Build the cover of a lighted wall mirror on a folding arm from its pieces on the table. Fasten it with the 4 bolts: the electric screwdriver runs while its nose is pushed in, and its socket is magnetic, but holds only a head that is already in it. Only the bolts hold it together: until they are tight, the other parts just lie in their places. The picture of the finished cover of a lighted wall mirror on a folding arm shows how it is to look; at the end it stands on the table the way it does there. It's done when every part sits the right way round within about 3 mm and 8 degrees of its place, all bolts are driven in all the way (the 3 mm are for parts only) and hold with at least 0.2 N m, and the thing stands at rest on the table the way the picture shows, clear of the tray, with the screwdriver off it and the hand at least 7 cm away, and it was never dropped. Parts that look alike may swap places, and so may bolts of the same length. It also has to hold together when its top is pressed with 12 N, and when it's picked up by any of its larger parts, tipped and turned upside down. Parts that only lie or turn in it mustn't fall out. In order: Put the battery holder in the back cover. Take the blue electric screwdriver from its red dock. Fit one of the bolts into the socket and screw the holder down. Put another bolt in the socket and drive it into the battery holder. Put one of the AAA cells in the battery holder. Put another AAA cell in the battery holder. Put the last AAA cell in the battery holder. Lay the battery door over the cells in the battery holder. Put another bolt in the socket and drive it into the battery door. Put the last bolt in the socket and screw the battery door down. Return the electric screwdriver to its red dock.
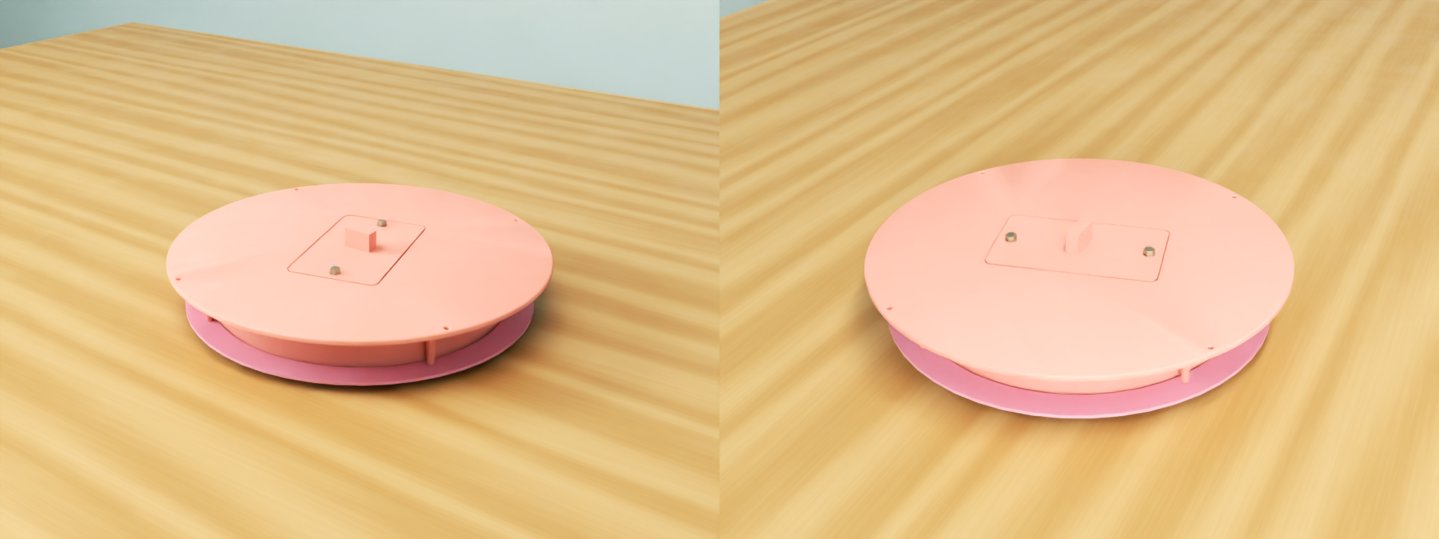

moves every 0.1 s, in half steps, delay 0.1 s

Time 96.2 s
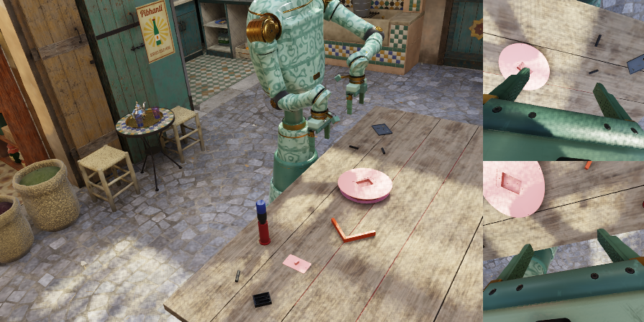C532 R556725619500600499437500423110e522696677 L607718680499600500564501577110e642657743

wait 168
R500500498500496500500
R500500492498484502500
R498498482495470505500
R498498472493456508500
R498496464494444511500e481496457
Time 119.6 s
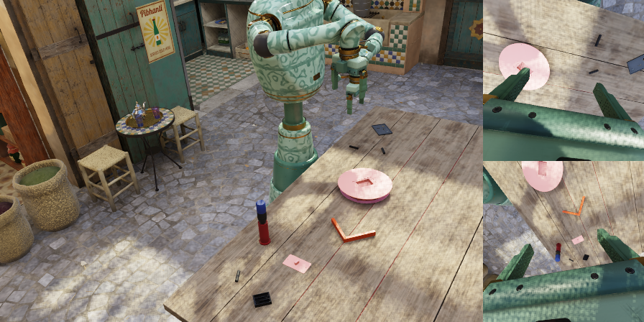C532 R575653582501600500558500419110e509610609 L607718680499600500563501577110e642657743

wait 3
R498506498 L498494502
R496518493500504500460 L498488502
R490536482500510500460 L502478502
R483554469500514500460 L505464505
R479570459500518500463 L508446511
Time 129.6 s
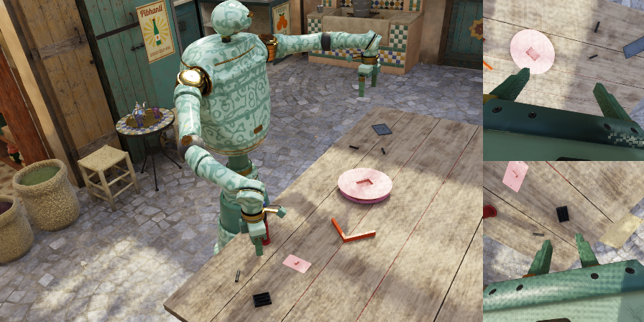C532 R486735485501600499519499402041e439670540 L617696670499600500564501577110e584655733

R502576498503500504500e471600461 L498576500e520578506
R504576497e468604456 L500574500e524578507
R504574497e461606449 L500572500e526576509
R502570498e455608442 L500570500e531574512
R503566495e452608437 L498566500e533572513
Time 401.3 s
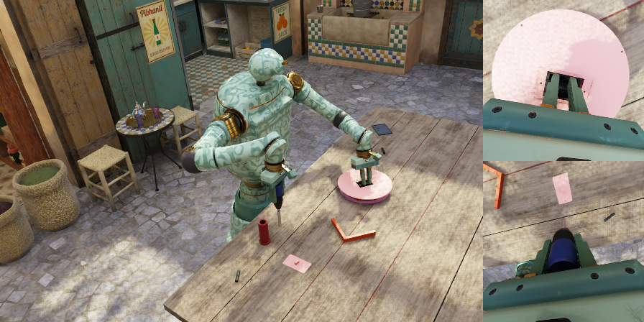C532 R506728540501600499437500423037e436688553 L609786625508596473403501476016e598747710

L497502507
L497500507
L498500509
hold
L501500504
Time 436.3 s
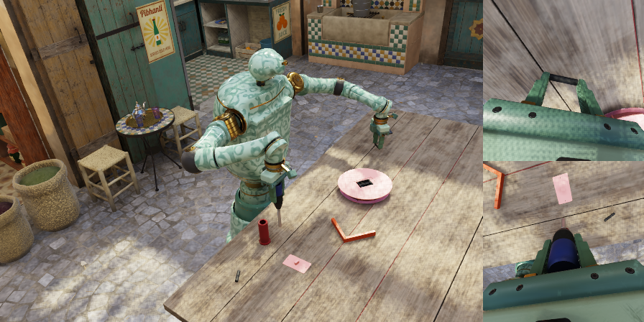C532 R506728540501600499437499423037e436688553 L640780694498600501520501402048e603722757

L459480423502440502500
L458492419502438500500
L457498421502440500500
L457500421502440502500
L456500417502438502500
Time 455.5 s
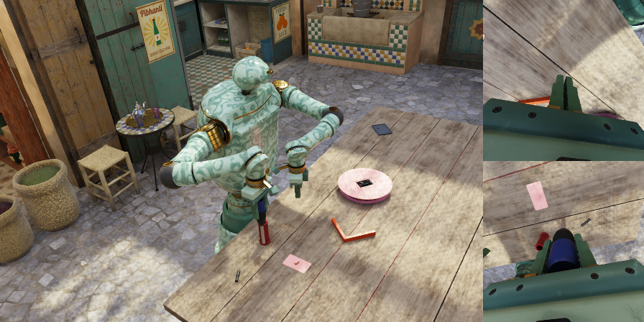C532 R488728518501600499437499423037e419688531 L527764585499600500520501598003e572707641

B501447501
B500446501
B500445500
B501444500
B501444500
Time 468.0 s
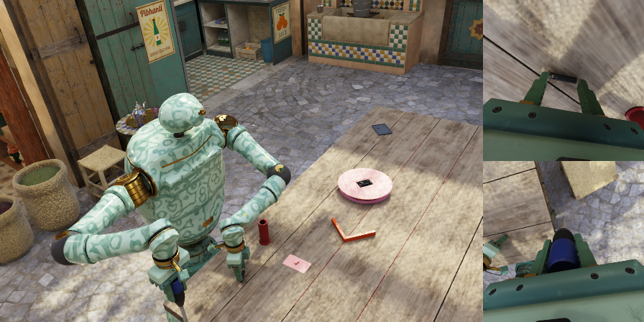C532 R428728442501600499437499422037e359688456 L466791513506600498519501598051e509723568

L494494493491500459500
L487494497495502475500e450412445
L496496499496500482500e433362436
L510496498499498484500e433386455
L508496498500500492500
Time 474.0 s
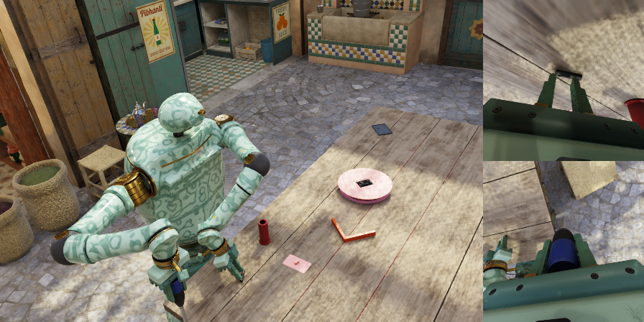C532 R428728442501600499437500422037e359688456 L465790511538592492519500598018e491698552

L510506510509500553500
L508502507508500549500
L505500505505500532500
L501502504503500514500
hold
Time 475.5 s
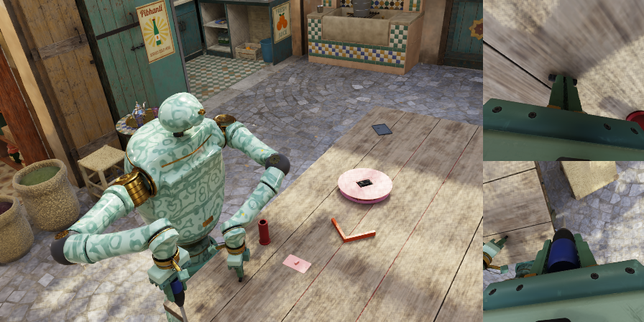C532 R428728442501600499437499422037e359688456 L465793514500600499519501598004e509709563

hold
hold
hold
hold
L498502500
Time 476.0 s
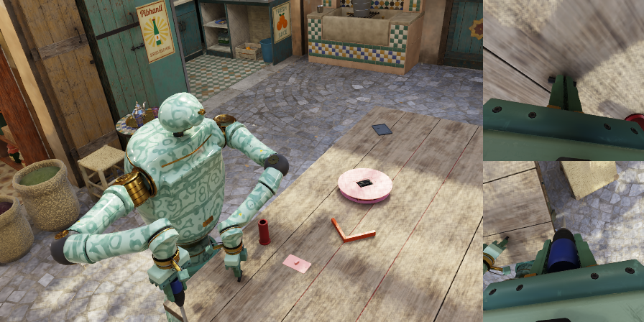C532 R428728442501600499437499422037e359688456 L463793514500600499519501598004e508709563

L498500500
L500496500
L502492500500500500540
L502490500500500498540
L502490500498500492540
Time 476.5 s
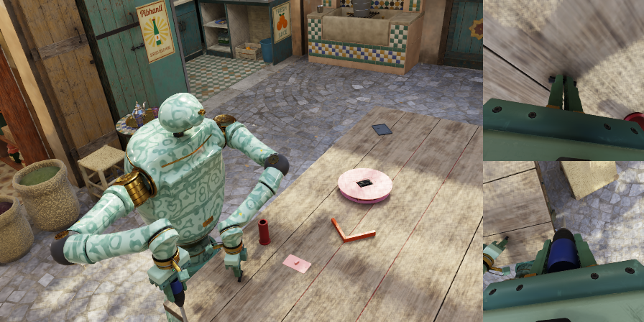C532 R428728442501600499437500422037e359688456 L463792514500600499519501598021e508708563

L504490497495500475522
L506492491490500453500
L506492489489500447500e429474452
L506492489492500455500e426474458
L507494492496502470500e440468468
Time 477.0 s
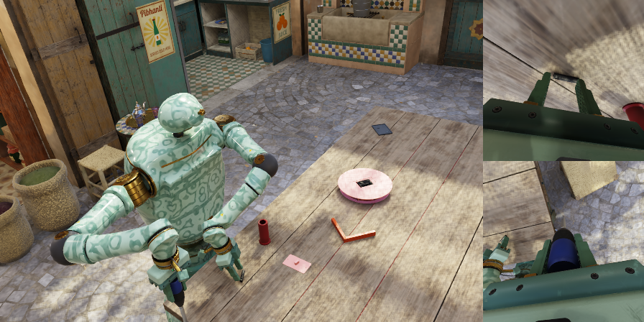C532 R428728442501600499437500422037e359688456 L464790512531595493519501598044e498702555

hold
hold
hold
hold
hold
hold
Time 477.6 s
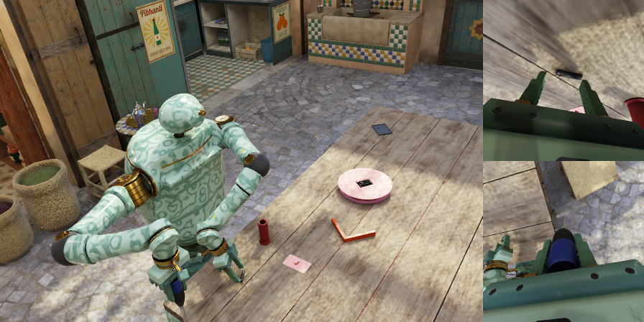C532 R428728442501600499437500422037e359688456 L465789511540591492520500598058e490698551

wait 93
L500500502500500502460
L501502506501498514460e534520517
L504504509504498530463
L510508510508500545500e585540554
L514508509509500553500e584538560
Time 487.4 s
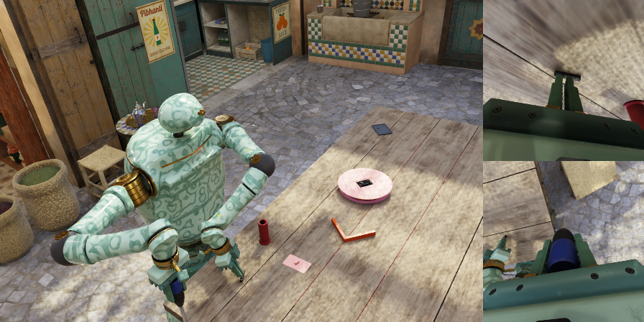C532 R428728442501600499437500422037e359688456 L465790512530595494519500598004e497701555

L511504506507500542500
L504500501503500524500
L500500502502500510500
L500502502
L500506502
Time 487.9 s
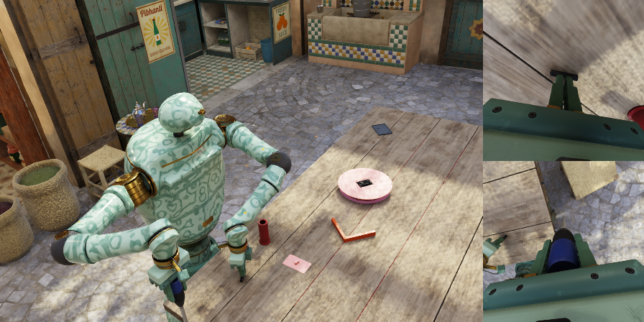C532 R428728442501600499437500422037e359688456 L468791513500600499519501598004e510708564

L498508500
L498508500
L498506500
L496504503
L493504504
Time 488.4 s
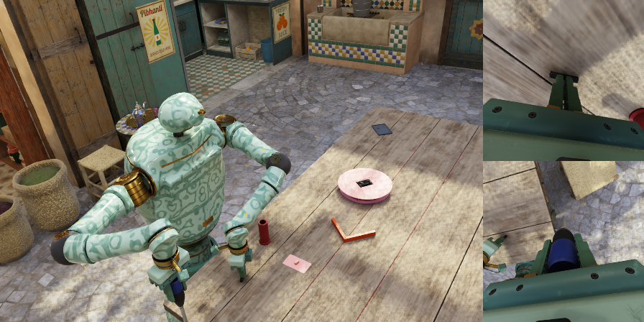C532 R428728442501600499437500422037e359688456 L468793513500600499519501598004e510709564

L489504504
L485504505
L485504505
L485504505
L487504505
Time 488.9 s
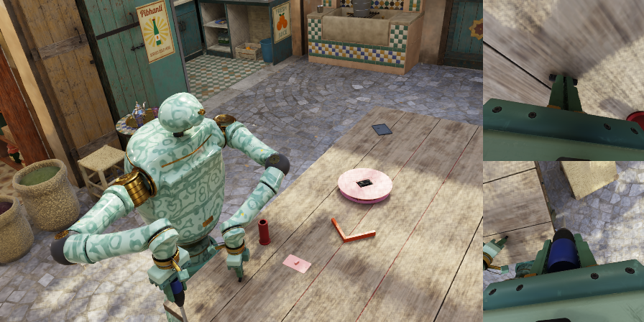C532 R428728442501600499437500422037e359688456 L465793514500600499519501598004e508709563

L489504504
L493504504500500502500
hold
hold
hold
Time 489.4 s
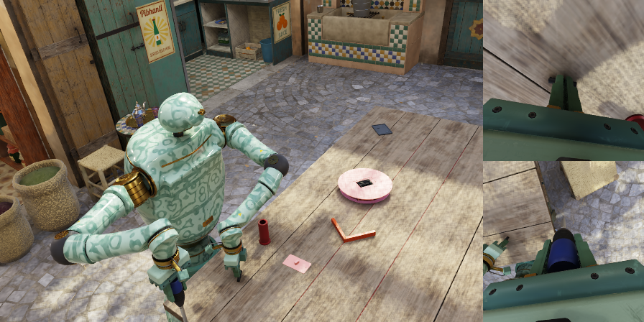C532 R428728442501600499437500422037e359688456 L462793514499600499519501598004e508709563

L500502502
L500498502
L500494502
L498490502
Le506528511
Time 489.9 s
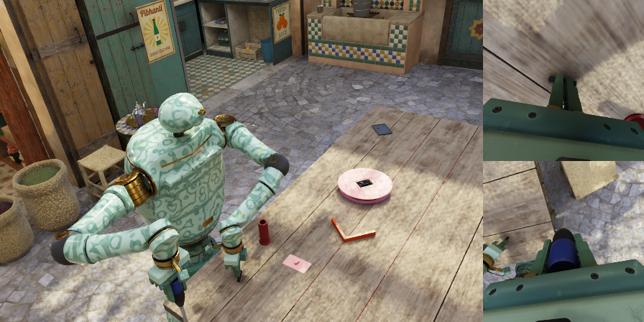C532 R428728442501600499437500422037e359688456 L463792514499600499519501598004e508709563

Le509568525
Le504588530
Le494590532
Le484588530
Le474586530
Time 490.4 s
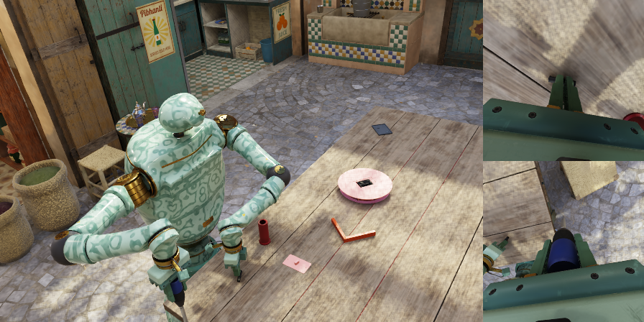C532 R428728442501600499437500422037e359688456 L462791514499600499519501598004e509725569

Le465584528
L500500500e454580526
Le446576524
L500498500499500496540e445562520
L502496500498500492540
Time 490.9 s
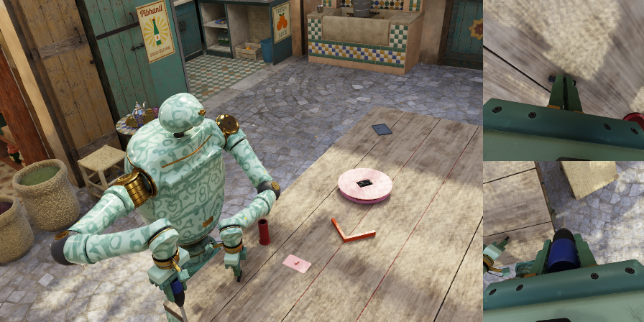C532 R428728442501600499437500422037e359688456 L463791514499600500519501598005e499747576

L502494498497500484540
L503494493493500469500
L504494491491500459500e467504480
L504494489491500455500e402558508
L505496493491500459500e384570522
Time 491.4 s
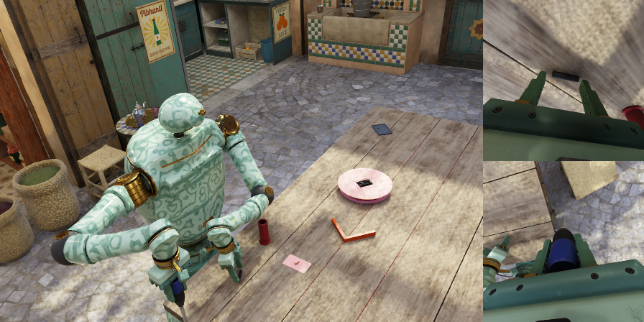C532 R428728442501600499437499422037e359688456 L464790513523597494519501598058e492750574

L504496499495500468500e422540516
L504496501496500482500
hold
L500500502
hold
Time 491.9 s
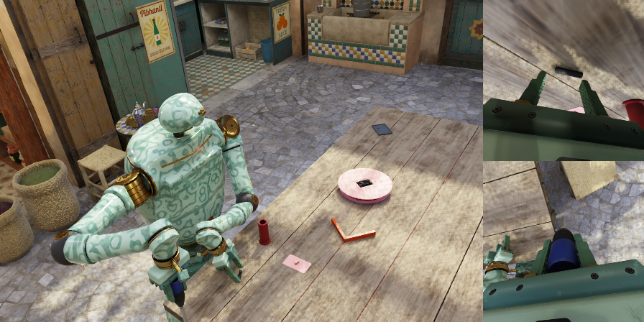C532 R428728442501600499437500422037e359688456 L465790512541591491519501598058e476759577

hold
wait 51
L498498500501500504500
L498500502502500510500
L499500504505500522500
L499502506508500537500
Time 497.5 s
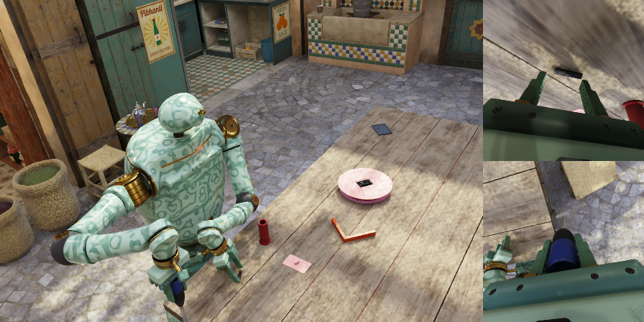C532 R428728442501600499437500422037e359688456 L464790512536593492519501598058e476759578

L500504508510500547500e542492505
L498504509508500549500e560484506
L499504506507498543500e553484507
L499506506506500529500
L499508504504500518500e517494505
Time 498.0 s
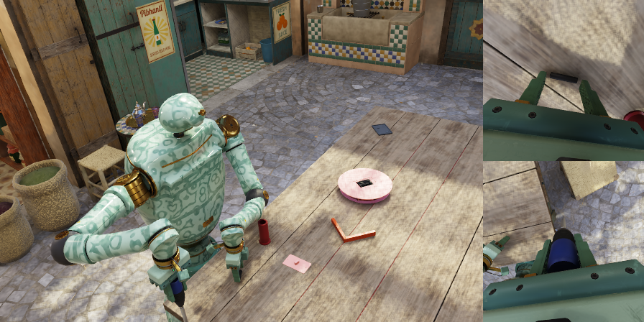C532 R428728442501600499437500422037e359688456 L464791514497600500518501598058e486757579

L496510503
L498508502e510496500
hold
L500502500
L500500500
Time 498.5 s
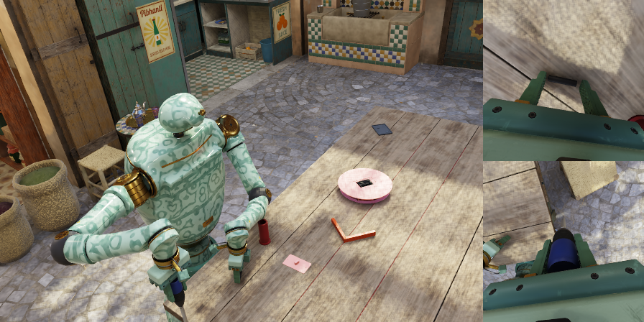C532 R428728442501600499437500422037e359688456 L464793514492600501518501598058e489756580

hold
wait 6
L500500500500500500482
hold
hold
hold
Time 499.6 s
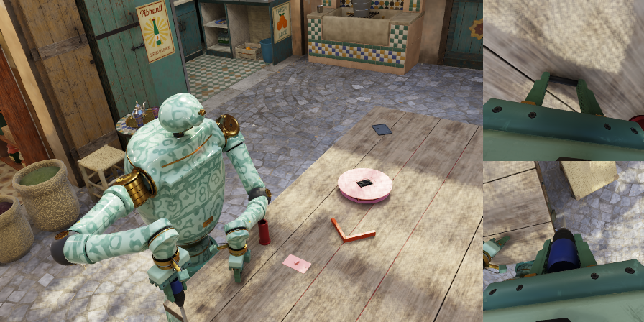C532 R428728442501600499437500422037e359688456 L464793514492600501518501598048e489756580

hold
L498498502500500500490
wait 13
L500496500
L500492500
L502482502
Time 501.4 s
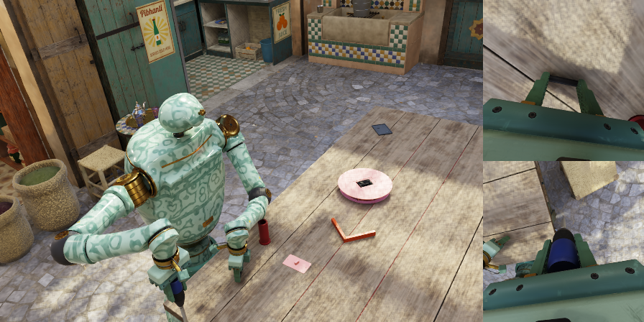C532 R428728442501600499437500422037e359688456 L464793514492600501518501598048e489756580

L508466507500504500500e535474493
L519452512500508500500e562456493
L531440522500512500500e581440497
L543440532500516500500e590430510
L555448539500518500500e591428524
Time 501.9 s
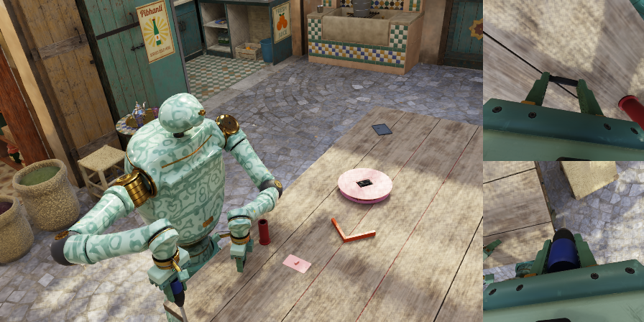C532 R428728442501600499437500422037e359688456 L469781517493600500525502597048e501747579

L567464547500520500500
L576482551500522500500
L583494552500522500500
L583498556500522500500
L582500560500522498500e529506580
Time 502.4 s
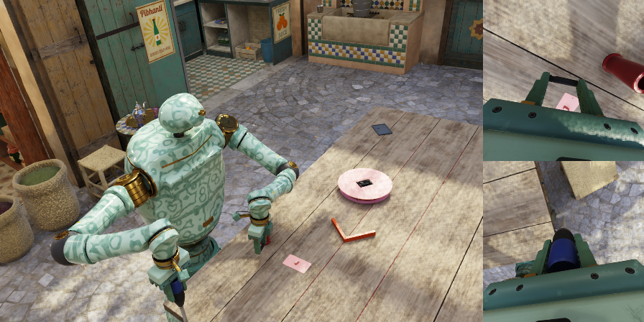C532 R428728442501600499437500422037e359688456 L489775530493600500543503590048e519737592

L581502565500520498500
L581500565500520498500
L585498564500522498500e515504579
L588498561498522500500
L588498561498522500500
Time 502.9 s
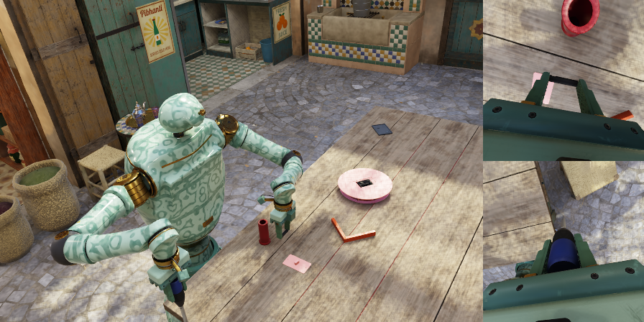C532 R428728442501600499437500422037e359688456 L511775547493600500561504579048e526738614

L586498560500522498500e501498565
L584498558500522498500
L581498556500522498500
L581498556498520498500e495500544
L583496556498520498500
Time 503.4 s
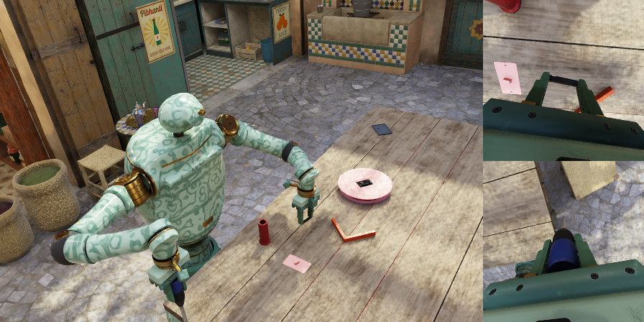C532 R428728442501600499437500422037e359688456 L534774563494600500576505565048e526738631

L582496558498520500500
L582494558500522500500e498496527
L580496559500522498500
L580498559500520498500
L581498556498520498500e498500502
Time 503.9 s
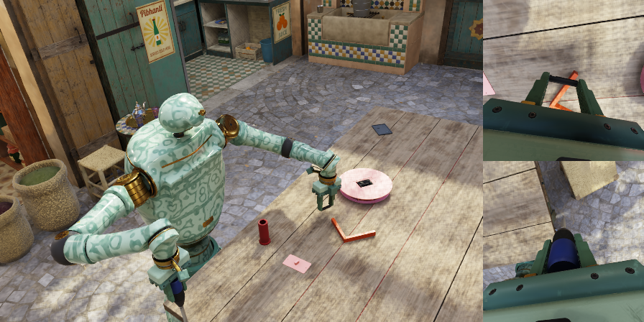C532 R428728442501600499437500422037e359688456 L557774578493600499587506549048e525737640

L585498556498522498500
L585498556500522500500
L583496552500520498500
L575496546500518498500e510494469
L559498537500514498500
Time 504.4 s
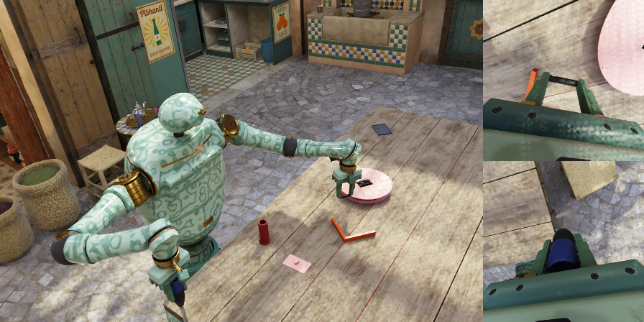C532 R428728442501600499437499422037e359688456 L579773593492600499595508531048e526735638

L540498524500510498500
L523496513500506498500
hold
hold
hold
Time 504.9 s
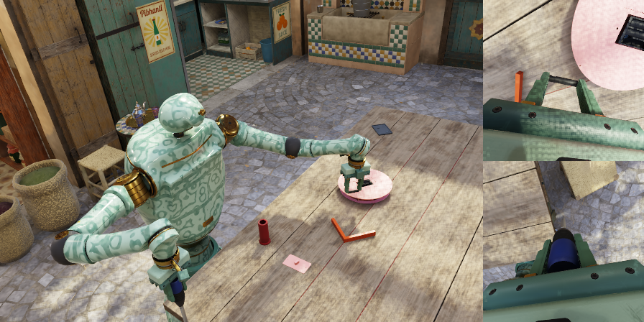C532 R428728442501600499437499422037e359688456 L587773598492600499597508524048e528733633

hold
hold
B500503500
B500512500
B499524500
B499536501
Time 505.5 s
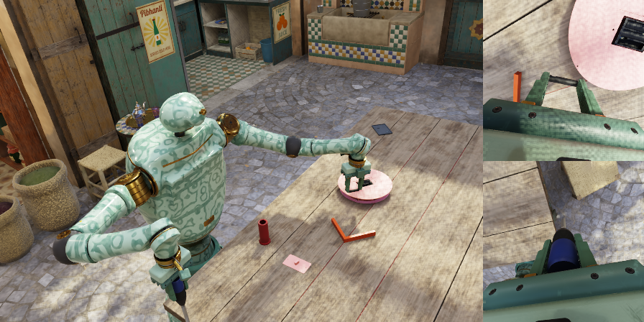C532 R430728444501600499437500422037e360688457 L589772600492600499597508524048e530733634

B499545501
B499548500
L500500502 B499547500
B499542501
B499533501
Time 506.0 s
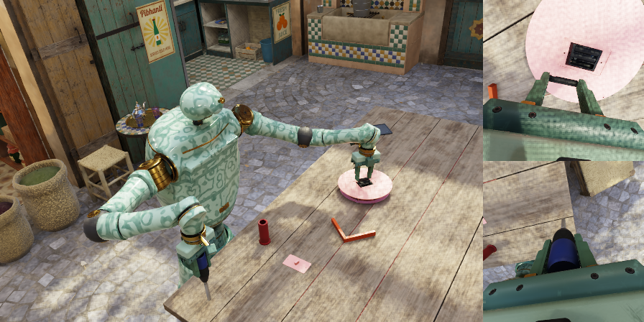C532 R446728464500600499437499422037e375688475 L604773620492600499597508524048e544733653

B499520500
hold
hold
hold
hold
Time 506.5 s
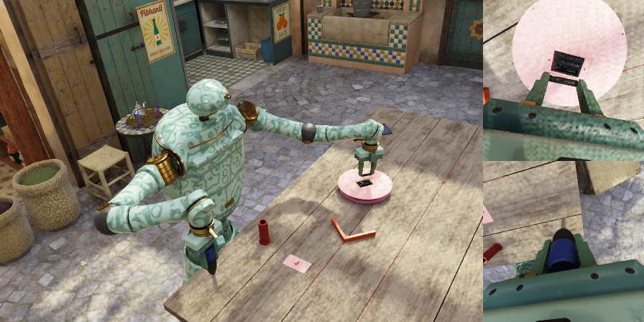C532 R449728469501600499437500422037e380688483 L608772625492600499597508524048e549733660

hold
hold
hold
hold
hold
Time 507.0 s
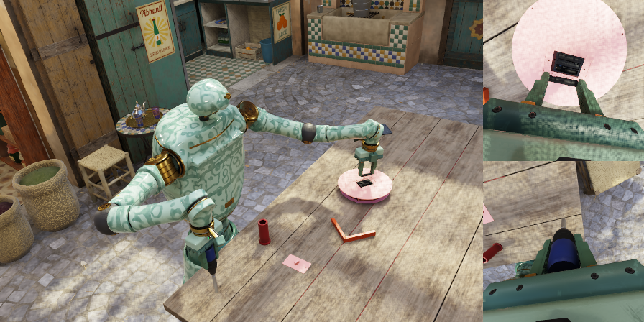C532 R450728470501600499437500422037e380688483 L608773626492600499597508524048e549733660

hold
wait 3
L500506502
L500512502
L500520500
L502526498500502500500
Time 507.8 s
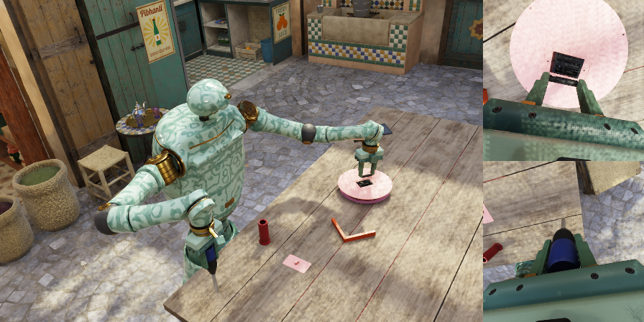C532 R450728470501600499437500422037e380688483 L609775626492600499597508524048e549734660

L502524500
L500518500
L500512502
L500506500
hold
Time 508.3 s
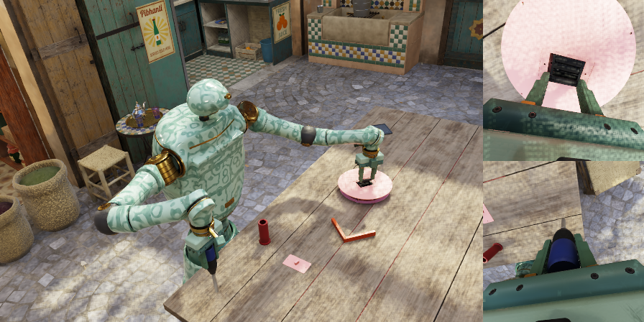C532 R450728470501600499437499422037e380688483 L609780626492600499597508524048e548736659

hold
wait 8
L500500500
L500504500
L500508500
L500514500
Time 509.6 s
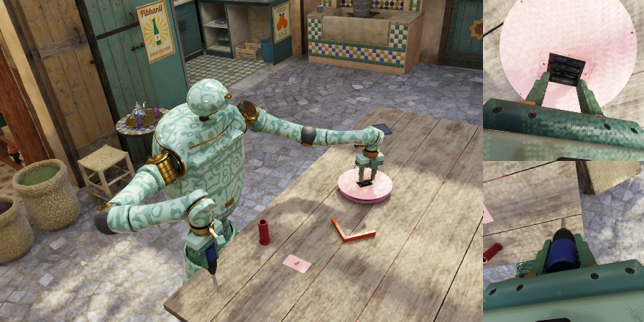C532 R450728470501600499437499422037e380688483 L609781625492600499597508524048e548736658

L500516500
L498514500502500498500
L498508502
L500504502
L500502500
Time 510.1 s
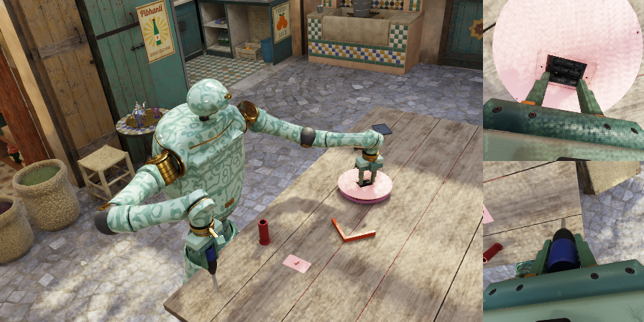C532 R450728470501600499437500422037e380688483 L609784626493600500597507524048e548737658

hold
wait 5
L500500502
L502500502
L502500502
L500500502500500498500
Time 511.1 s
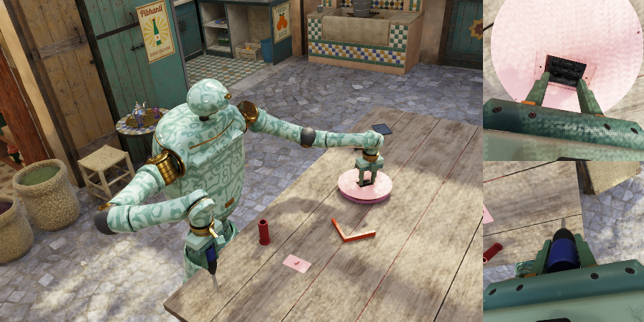C532 R450728470501600499437499422037e380688483 L609785625493600500597507524048e548737658

L500500502499500496500
L498500502501500494500
L498502500502500491500
L498502500503500493500
L498502502
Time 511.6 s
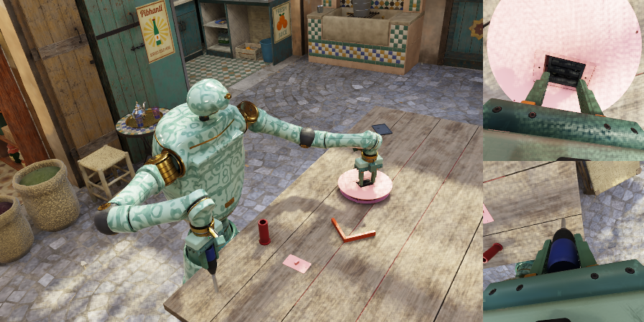C532 R450728470501600499437500422037e380688483 L610785626497600501597502524048e547738660

L498502502500500498500
L498504502
hold
hold
hold
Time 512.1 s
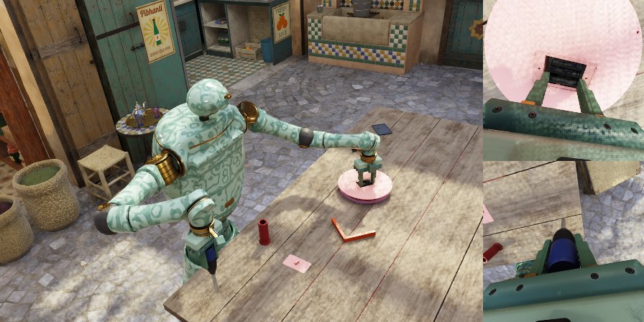C532 R450728470501600499437500422037e380688483 L609786626499600500597501524048e546739661

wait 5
L500504502
hold
L500504502
L498502502
hold
hold
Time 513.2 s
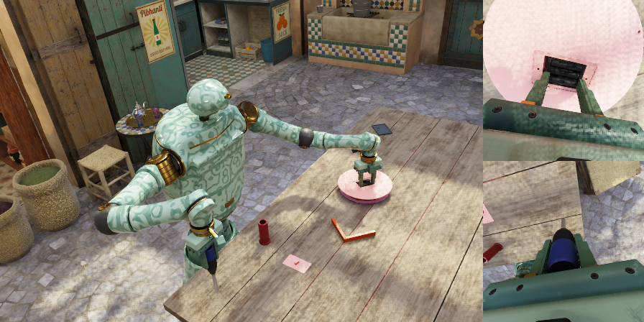C532 R450728470501600499437500422037e380688483 L610787626499600501597500524048e546739660

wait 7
L498500502500500500515
L498500502500500500504
hold
L500500500
hold
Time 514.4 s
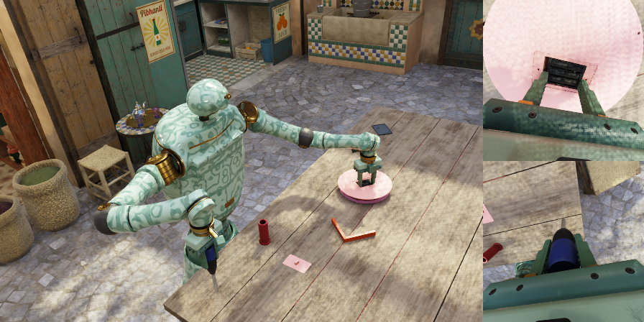C532 R450728470501600499437500422037e380688483 L609787626499600501597501524052e546739661

hold
L500498500502500500500
L500492502
L497490507513500503464
L495492513532500508500
L495496513539500510500
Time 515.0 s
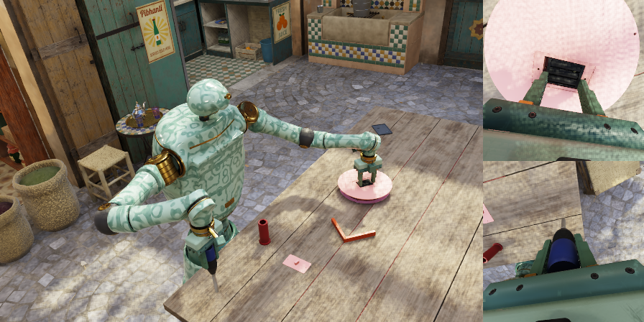C532 R450728470501600499437499422037e380688483 L609786626498600505597501524050e547738659

L496502509530500508500
L497506507519500504500
L501506504
hold
L501502496
